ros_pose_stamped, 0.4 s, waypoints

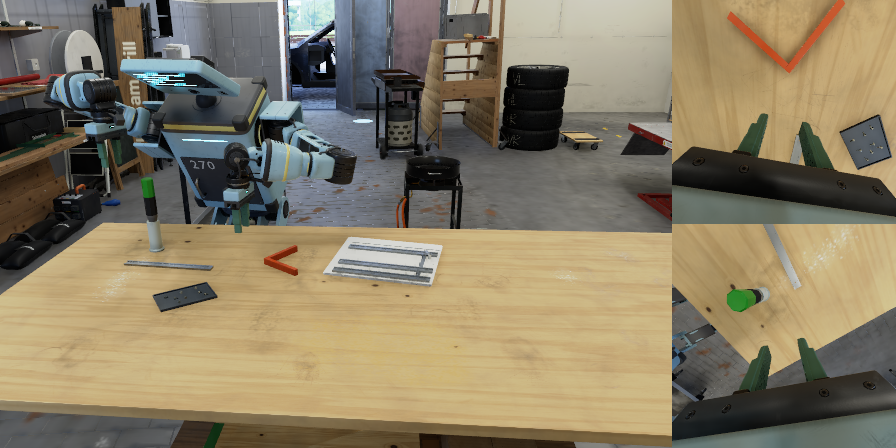R 470 -149 297, 0 0 -100, 98 -19 0, 38. L 454 255 121, 0 0 -100, 100 2 -1, 44. Base. Camera 1815 939 681, -90 -26 -35, -27 96 -2
right_pose: {position: {x: 0.4704, y: -0.1487, z: 0.2969}, orientation: {x: -0.770, y: -0.638, z: 0.001, w: 0.000}}
right_gripper: {position: 0.0383}
left_pose: {position: {x: 0.4542, y: 0.2551, z: 0.1209}, orientation: {x: -0.699, y: -0.715, z: 0.003, w: 0.001}}
left_gripper: {position: 0.0445}
base: {forward: 0.0000, left: 0.0000, turn_left: 0.000}

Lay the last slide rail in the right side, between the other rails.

right_pose: {position: {x: 0.4705, y: -0.1489, z: 0.2969}, orientation: {x: -0.771, y: -0.637, z: 0.000, w: 0.001}}
right_gripper: {position: 0.0393}
left_pose: {position: {x: 0.5254, y: 0.1108, z: 0.0927}, orientation: {x: -0.674, y: -0.738, z: 0.001, w: 0.001}}
base: {forward: -0.0001, left: -0.0001, turn_left: 0.000}
